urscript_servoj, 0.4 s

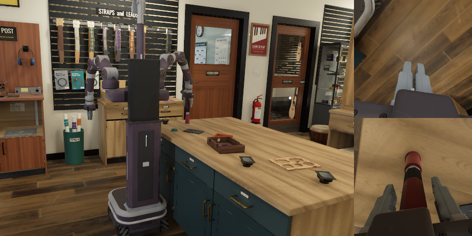R joints 63 41 26 82 0 31 -4, 259 -574 167, 0 0 -100, -86 -51 0, 58. L joints 12 55 30 77 1 17 111, 462 276 57, 1 0 -100, 82 57 1, 8. Torso joints 792. Base. Camera -2029 662 554, 88 -43 -19, -44 -90 3
servoj([1.0982, 0.7128, 0.4568, 1.4295, 0.0055, 0.5421, -0.0625]) # right
rq_move(98) # right
servoj([0.2165, 0.9555, 0.5218, 1.3498, 0.0189, 0.3046, 1.9443]) # left
rq_move(234) # left
set_torso([0.792])
set_base([0.000, 0.000, 0.0000])

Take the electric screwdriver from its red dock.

servoj([1.0982, 0.7463, 0.4683, 1.4125, 0.0057, 0.5092, -0.0625]) # right
rq_move(231) # left
set_base([0.000, 0.000, 0.0004])
